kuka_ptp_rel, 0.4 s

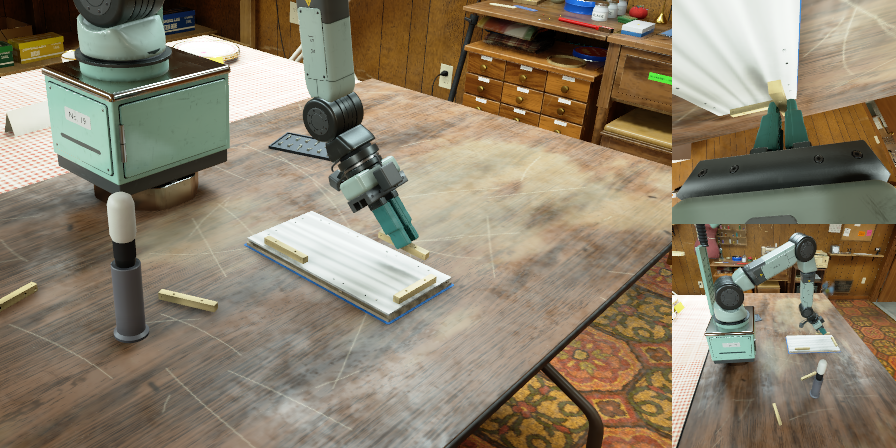R joints -13 56 4 117 13 -34 0, 530 99 65, 65 8 -76, -2 100 9, 10. Camera 1155 -823 655, -57 68 -46, 75 66 5

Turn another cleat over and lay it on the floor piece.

PTP_REL {A1 -7.21, A2 4.31, A3 -3.32, A4 -2.41, A5 9.35, A6 -4.44, A7 -2.16}
GRIP(0.2)
